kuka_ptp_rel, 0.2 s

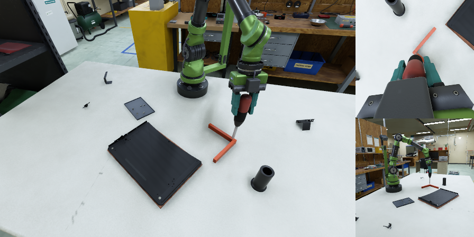R joints 0 9 -8 111 -18 56 4, 401 -64 175, 20 -9 -97, -42 -91 0, 41. Camera 678 -441 542, -65 33 -69, 47 88 -2

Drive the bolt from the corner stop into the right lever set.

PTP_REL {A1 -0.02, A2 -1.08, A3 -0.04, A4 -1.53, A5 -0.99, A6 3.13, A7 -1.10}
GRIP(30.8)
